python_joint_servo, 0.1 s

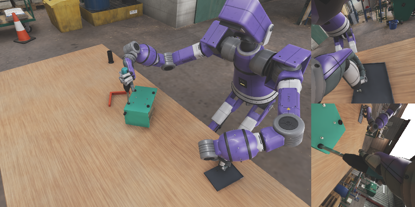R joints 74 43 -6 87 87 -69 -117, 664 -296 274, 93 8 -36, -12 99 -9, 0, tips 64 96 78, 21 33 79, 5 30 72, -11 24 54. L joints 109 37 -102 77 107 -103 -121, 430 238 10, -9 27 -96, 98 21 -3, 0, tips 18 -38 106, 19 -51 108, 7 -44 69, -10 -41 61. Torso joints 361. Base. Camera 1009 461 845, -46 -61 -65, -79 61 0
right.servo_j([1.294, 0.754, -0.111, 1.516, 1.518, -1.198, -2.033])
right.gripper.move(0.000)
right.move_thumb(0.064, 0.096, 0.078)
right.move_index(0.021, 0.033, 0.079)
right.move_middle(0.005, 0.030, 0.072)
right.move_ring(-0.011, 0.024, 0.054)
left.servo_j([1.895, 0.639, -1.787, 1.350, 1.876, -1.800, -2.119])
left.gripper.move(0.000)
left.move_thumb(0.018, -0.038, 0.106)
left.move_index(0.019, -0.051, 0.108)
left.move_middle(0.007, -0.044, 0.069)
left.move_ring(-0.010, -0.041, 0.061)
torso.move(0.361)
base.move(0.000, 0.000, 0.000)

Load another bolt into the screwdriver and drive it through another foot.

right.servo_j([1.299, 0.756, -0.110, 1.521, 1.518, -1.199, -2.030])
right.move_thumb(0.064, 0.095, 0.080)
right.move_index(0.022, 0.032, 0.073)
right.move_middle(0.005, 0.031, 0.066)
right.move_ring(-0.011, 0.027, 0.051)
left.servo_j([1.907, 0.664, -1.769, 1.369, 1.897, -1.802, -2.083])
left.move_thumb(0.018, -0.040, 0.105)
left.move_index(0.020, -0.048, 0.107)
